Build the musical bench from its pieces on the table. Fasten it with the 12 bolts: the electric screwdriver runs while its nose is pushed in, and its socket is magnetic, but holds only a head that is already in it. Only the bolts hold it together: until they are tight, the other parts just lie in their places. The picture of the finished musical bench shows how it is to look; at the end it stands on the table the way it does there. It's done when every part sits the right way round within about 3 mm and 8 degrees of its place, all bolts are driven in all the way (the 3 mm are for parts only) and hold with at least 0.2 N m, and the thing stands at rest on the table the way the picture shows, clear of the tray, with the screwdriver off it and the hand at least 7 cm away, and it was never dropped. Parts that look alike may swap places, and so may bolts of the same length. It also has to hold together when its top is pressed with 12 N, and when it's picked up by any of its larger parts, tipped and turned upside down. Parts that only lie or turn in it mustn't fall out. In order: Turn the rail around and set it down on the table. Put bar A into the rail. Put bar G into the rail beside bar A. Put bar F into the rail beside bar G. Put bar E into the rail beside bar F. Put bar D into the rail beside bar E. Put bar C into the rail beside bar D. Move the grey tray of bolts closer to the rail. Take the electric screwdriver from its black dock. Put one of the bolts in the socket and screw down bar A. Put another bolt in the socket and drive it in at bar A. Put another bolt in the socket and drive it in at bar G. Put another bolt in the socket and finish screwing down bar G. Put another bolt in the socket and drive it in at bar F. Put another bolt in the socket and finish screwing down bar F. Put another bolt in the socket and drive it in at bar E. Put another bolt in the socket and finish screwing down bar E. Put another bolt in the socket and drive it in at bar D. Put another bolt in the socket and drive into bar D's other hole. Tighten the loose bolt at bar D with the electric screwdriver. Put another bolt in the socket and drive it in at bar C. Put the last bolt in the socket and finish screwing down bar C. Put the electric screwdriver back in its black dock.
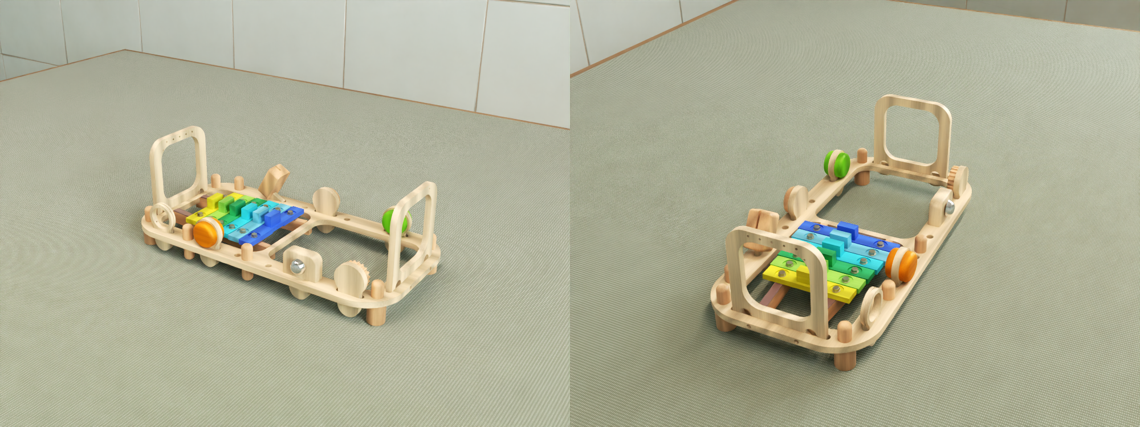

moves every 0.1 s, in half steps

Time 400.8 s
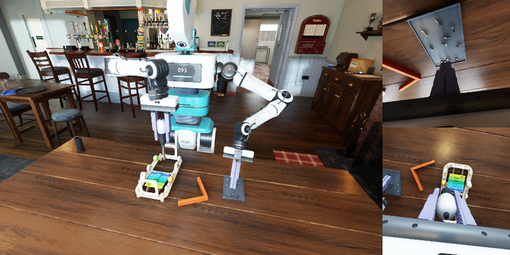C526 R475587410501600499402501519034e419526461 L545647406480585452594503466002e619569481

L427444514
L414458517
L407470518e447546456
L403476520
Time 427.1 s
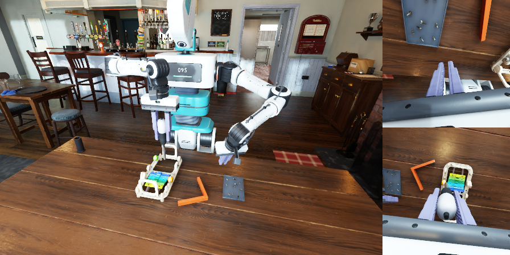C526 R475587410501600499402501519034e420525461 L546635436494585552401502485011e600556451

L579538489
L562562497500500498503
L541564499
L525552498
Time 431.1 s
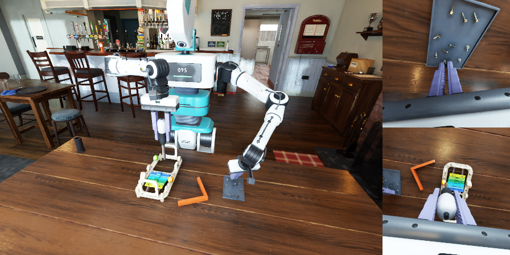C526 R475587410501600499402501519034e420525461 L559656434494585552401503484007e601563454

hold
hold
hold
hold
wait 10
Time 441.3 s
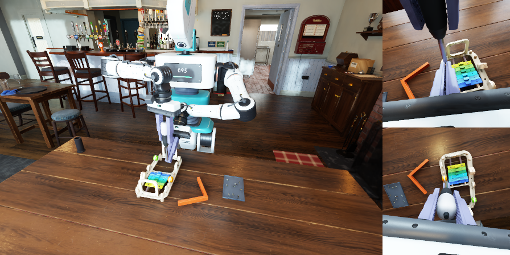C526 R477594417500600498414501550034e415527462 L479624418479567429404502529002e561566439

R500500500500488500500
R500500502500486500500 L500500502
hold
R500500500502496500500
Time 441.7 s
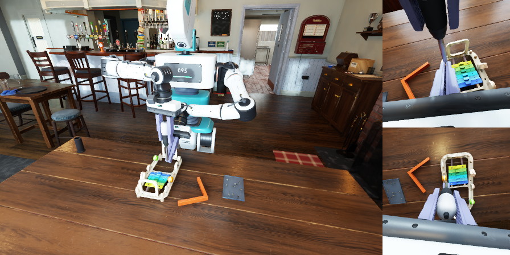C526 R477594418500600498410501544034e415527462 L479624418480567429404502529002e561566439

hold
R500500500500500500500
hold
hold
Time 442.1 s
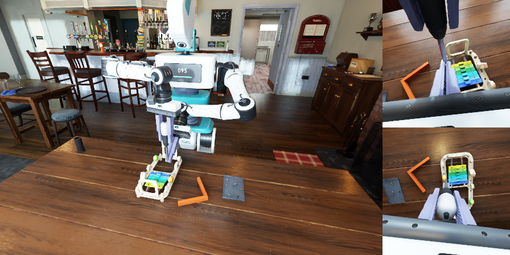C526 R477594418500600499410501543034e415527462 L479624418480567429404502529002e561566439

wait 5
L500500500500500500523
R500496502
hold
hold
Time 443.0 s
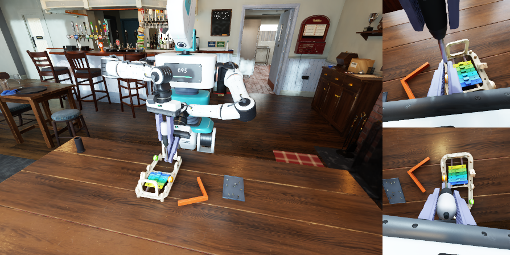C526 R477593418500600499410501543034e415527462 L479624418480567429404502529019e561566439

hold
hold
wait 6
R498498498 L502498502
R493496493500498500500 L503490519
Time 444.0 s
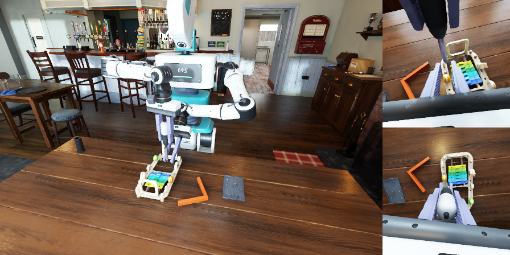C526 R477593418500600499410501543034e415527462 L479624418480567429404502529025e561566439

R484496489500494500500 L498486534502496498500
R459512489500488500500 L472514544511490496500
R435532491500480500500 L445546545519486495500
R422546493500474500500 L442562539519486495500
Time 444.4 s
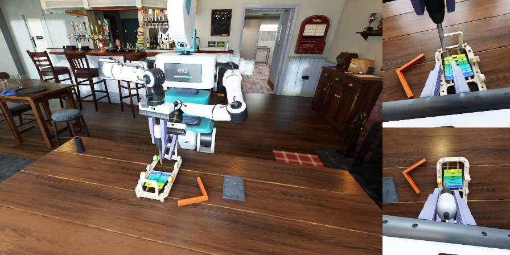C526 R468597415501600499406501534034e409530463 L473628427486573433403502523025e550571440

R422550493500472500500e448522519 L458566529515488496500
R444554494500480500500 L477568518508494499500
R468554496500490500500 L488564508
R486558500500496502500 L496554501
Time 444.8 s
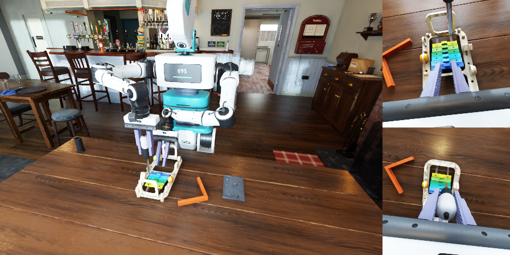C526 R455609414501600499402502519034e401536467 L467643432491578438402503518025e541579445

R496556499 L500546502502500500500
R500540500 L502530500
R500524500 L502516500
R500514500 L500506500
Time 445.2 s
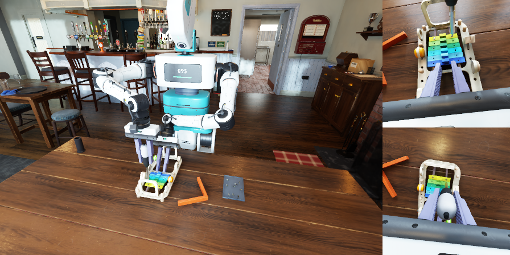C526 R455619414501600499402501519034e401541466 L467650432491578439402503518025e541581447

R500508500 L500504502
R500502500 L500504502
R500500500 L500504500
hold
hold
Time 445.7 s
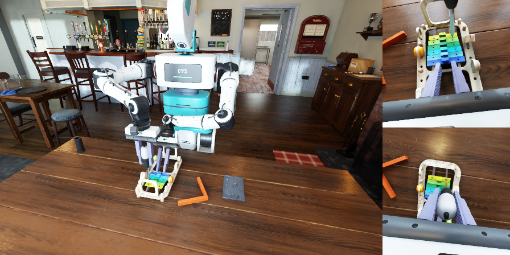C526 R455620414501600499402501519034e401542466 L467651432491578438402503518025e541582447

hold
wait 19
R501500504
R503502509
R501502506
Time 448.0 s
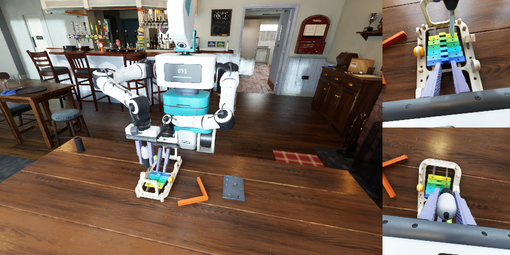C526 R455620415501600499402501519034e401542467 L467651432491578438402503518025e541582447

R499502504
R500502502
R502502500
R502502500
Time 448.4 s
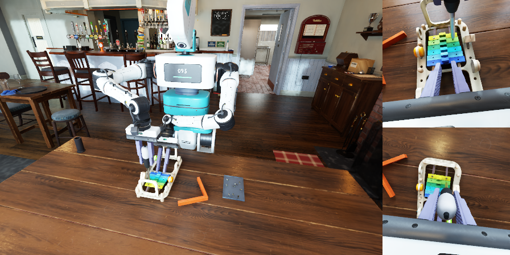C526 R455621416501600499402501519034e400542467 L467651432491578438402503518025e541582447

R500502500
R500502500
R500502500
hold
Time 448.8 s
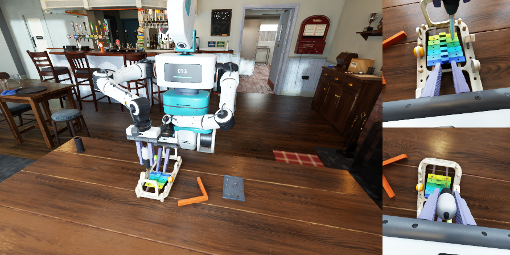C526 R455622416501600499402501519034e400543467 L467651432491578438402503518025e541582447

R500500500
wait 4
R498498498
R498500498e502494500
R500502500
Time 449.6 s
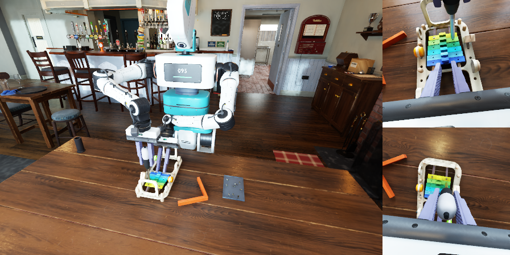C526 R455622415501600499402501519034e401542467 L467651432491578438402503518025e541581447

R500504500
L500504500
R500500500
R500500500
hold
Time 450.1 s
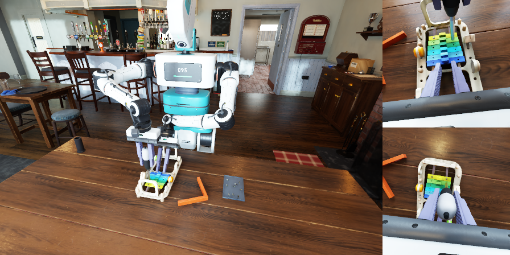C526 R455623415501600499402501519034e401543467 L467651432491578438402503518025e541581447

R500500500
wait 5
R500500500
R500502500
R500504500
hold
R500506500
R500508500
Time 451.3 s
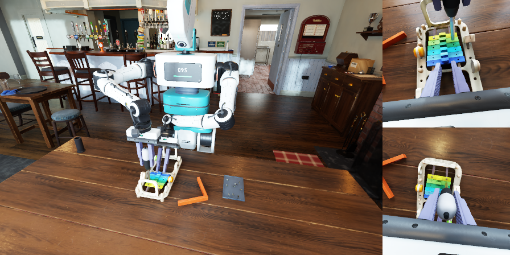C526 R455623415500600499402501519034e401543466 L467651432491578438402503518025e541581448

R500510500
R500510500
hold
hold
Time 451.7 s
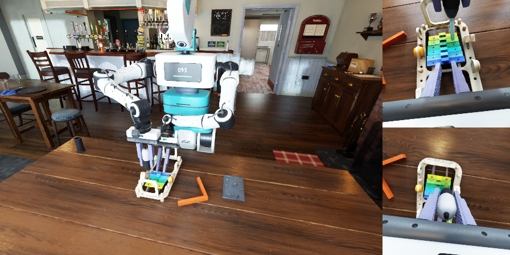C526 R455624415500600499402501519034e401543466 L467651432491578438402503518025e541581448

hold
R500508500
hold
R500510500
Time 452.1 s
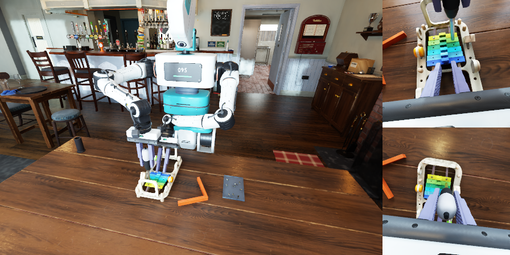C526 R455624415500600499402501519034e401543466 L467651432491578438402503518025e541581448

hold
hold
hold
hold
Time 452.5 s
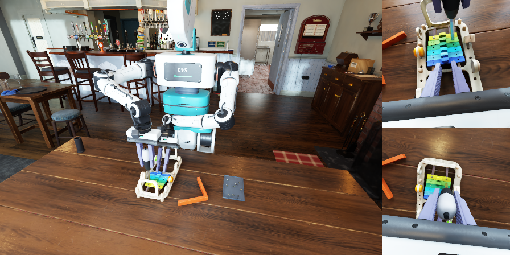C526 R455624415500600499402500519034e401543466 L467651432491578438402503518025e541581448

hold
hold
hold
hold
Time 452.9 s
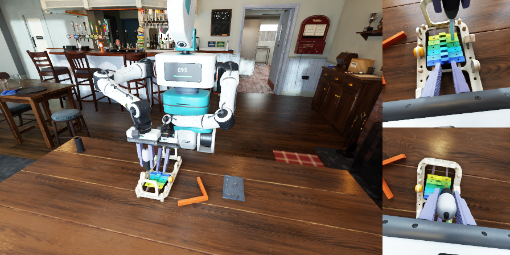C526 R455624415500600499402500519034e401543466 L467651432491578438402503518025e541581448

hold
hold
hold
hold
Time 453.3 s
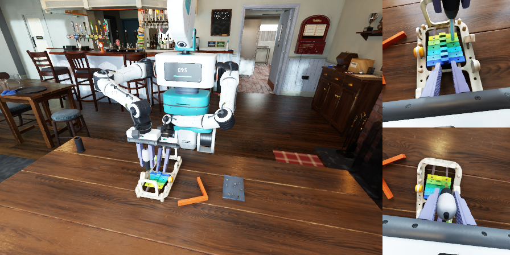C526 R455624415500600499402500519034e401543466 L467651432491578438402503518025e541581448

hold
hold
hold
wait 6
R500508500
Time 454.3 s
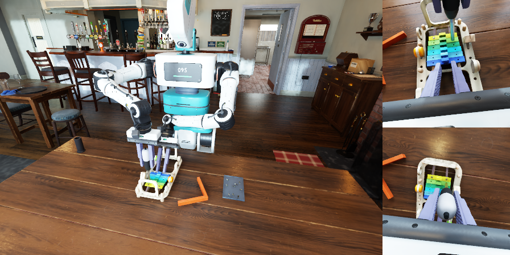C526 R455624415500600499402500519034e401543466 L467651432491578438402503518025e541581448

hold
hold
hold
R498508500
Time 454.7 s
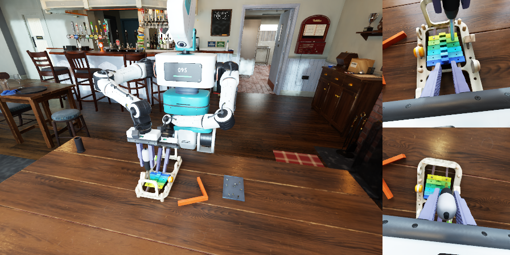C526 R455624415500600499402500519034e401543466 L467651432491578438402503518025e541581448

hold
hold
R500508500
R500510500
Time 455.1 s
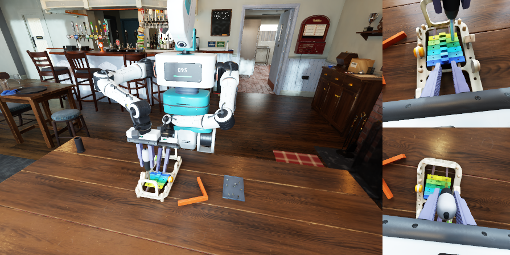C526 R455625415500600499402501519034e401543466 L467651432491578438402503518025e541581448

hold
hold
hold
R498510500
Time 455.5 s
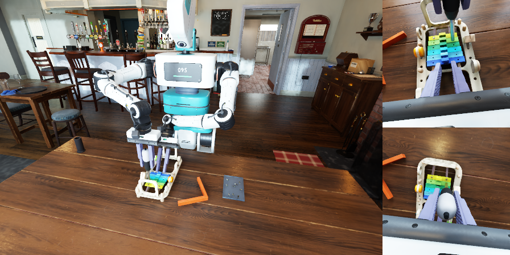C526 R455625415500600499402501519034e401544466 L467651432491578438402503518025e541581448

hold
hold
R498510500
hold
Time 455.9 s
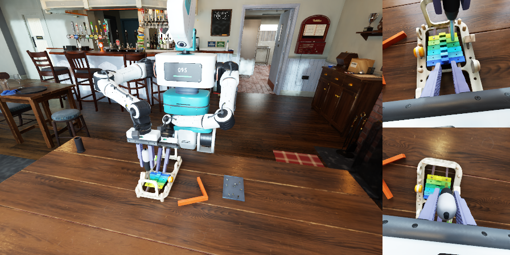C526 R455625415501600499402501519034e401544466 L467651432491578438402503518025e541581448

hold
hold
R500510500
hold
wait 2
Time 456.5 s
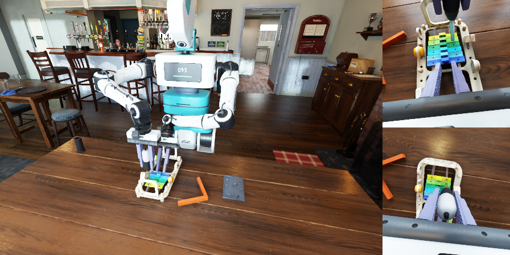C526 R455625415500600499402501519034e401544466 L467651432491578438402503518025e541581448

R500510500
hold
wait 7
R500506500
R500502500
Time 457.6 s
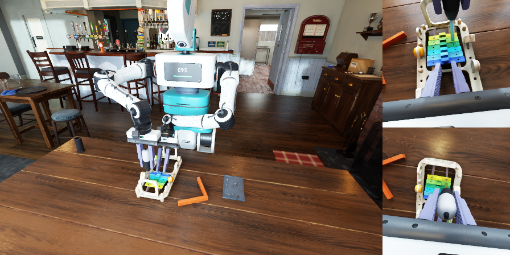C526 R455625415500600499402500519034e401544466 L467651432491578438402503518025e541581448

R500498500
R500496500
R500492500
R498486498
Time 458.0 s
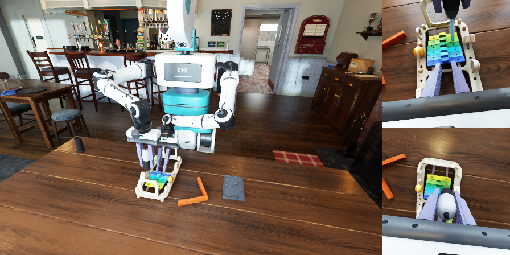C526 R455624415500600498402501519034e401543467 L467651432491578438402503518025e541581447

R497476491
R498476489
R499486494
hold
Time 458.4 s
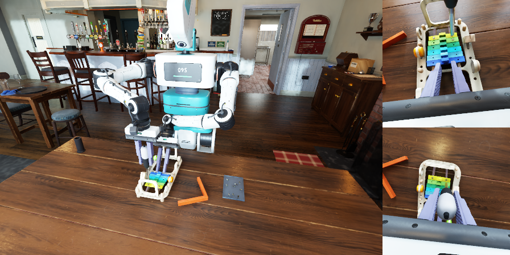C526 R455620414501600499402501519034e401542466 L467651432491578438402503518025e541581447

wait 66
R500496498 L500502500
R498478500 L502492502
R498458500 L501478504
R502442500e498466500 L504466503
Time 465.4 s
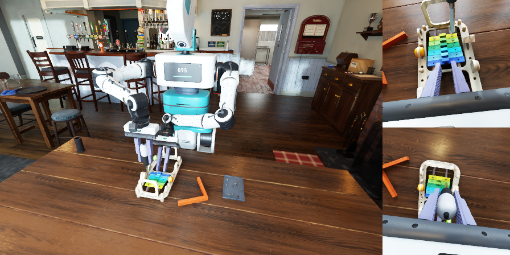C526 R454616414501600499402501519034e400540467 L467648432491578439402502518025e541580447

R509436497 L510462500
R517434495 L528450491
R528438493 L548442480500500500503
R540446493 L570454472
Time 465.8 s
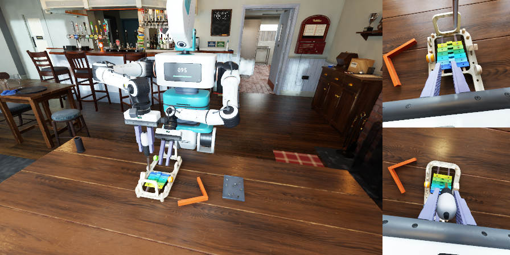C526 R458602413501600499402501519034e403533465 L473637430490578439402502518025e548575443

R550452492 L591478467500500500495
R554454491 L598492464
R553454489e549474488 L598496460498500500493
R546460492 L598500460
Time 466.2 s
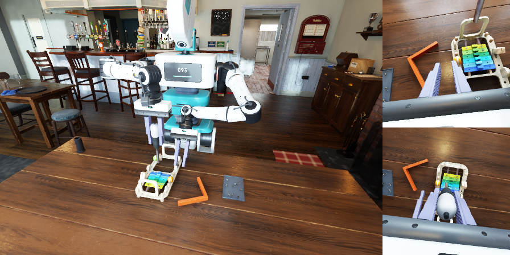C526 R469591411501600499402501519034e414527462 L494634422490578438402502519024e571569442

R540468493 L598502462500498498491
R525480496 L596502462
L594502462
L587502464503488507500
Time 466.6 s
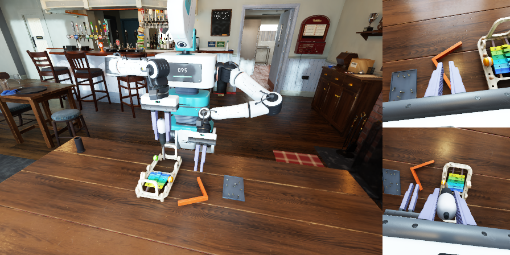C526 R475587410500600499402501519034e420525461 L513634414491578438402502518015e594561449

L578502469505472517497
L561502476509452532507
L544500483513432543500
L535500488512422547500
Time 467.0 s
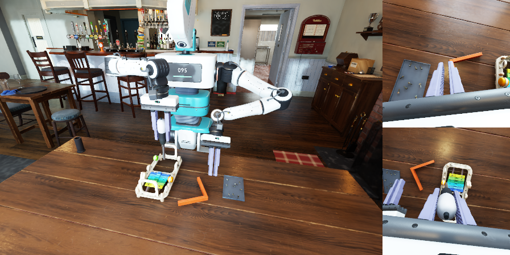C526 R475587410501600499402501519034e419525461 L529635409494581442404479482012e605560457

L530502489510420546500e505512509
L528502491508420546500
L526502492506418546503
L526502492506418546500
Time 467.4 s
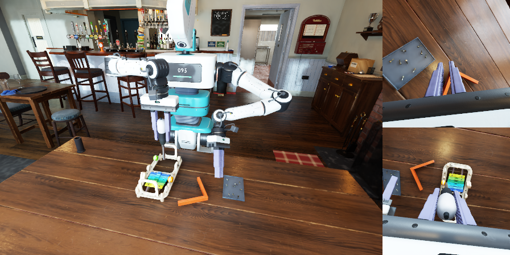C526 R475587410501600499402501519034e419526461 L534636408499584446446454430015e606563459

L526500492505418543495
L525502494501418543500
L525504494499418542500
L525504494497416540504e495516505
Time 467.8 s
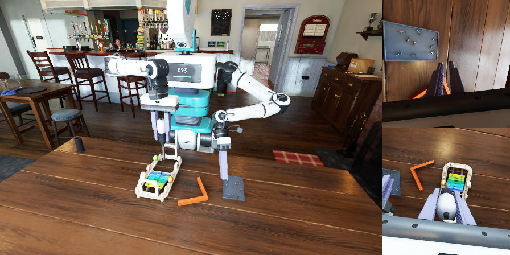C526 R475587410501600499402501519034e419525461 L538637406504586448515448416010e607568462

L523506496497416540514
L521510494495416540500
L521512494491414539500
L521514494490414537500
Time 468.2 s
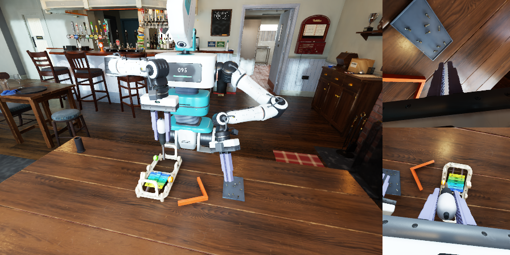C526 R475587410501600499402501519034e419525461 L542638403511586450576461449017e605573463

L521516496490416537492e487526506
L519520495486416534500
L517522495484414534500
L515528496484414534500
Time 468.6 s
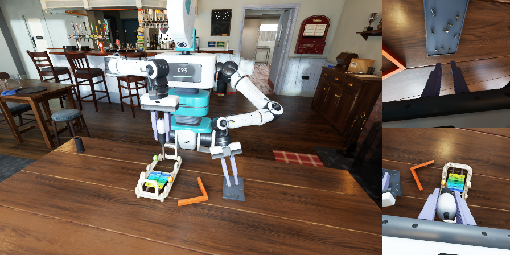C526 R475587410501600499402501519034e419525461 L547642400520586452598484512024e601580465

L517532497483420529500e480534511
L515536496486444520500
L515534496492470511500
L509522497497488506500
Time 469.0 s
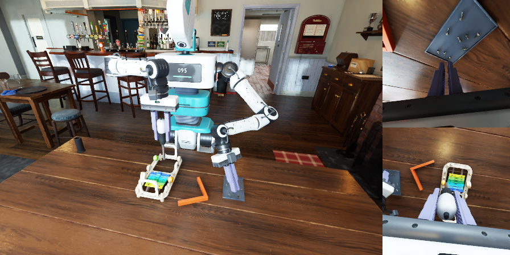C526 R475587410501600499402501519034e419525461 L551649399527585455584502554008e598586468

hold
L500500500500500500500
hold
hold
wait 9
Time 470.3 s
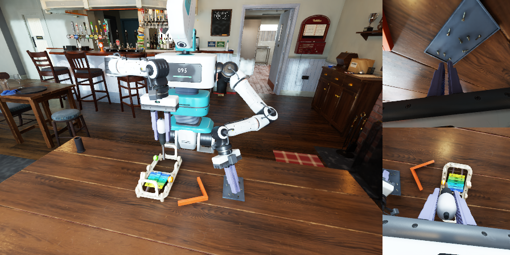C526 R475587410501600499402501519034e419525461 L551650398527585455583503555008e598586468

L500510500500502500500
L502524500500504500500
L502526500500504500500
L500518500
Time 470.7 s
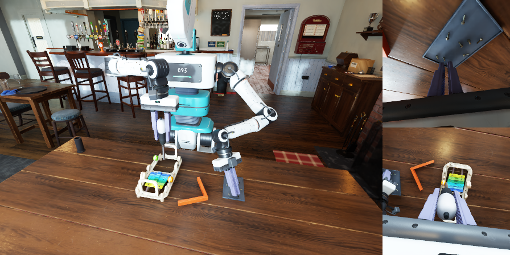C526 R475587410501600499402501519034e419525461 L552654398526585455584503553008e598587469

L498512500
L500508500
L500506500
L500504500
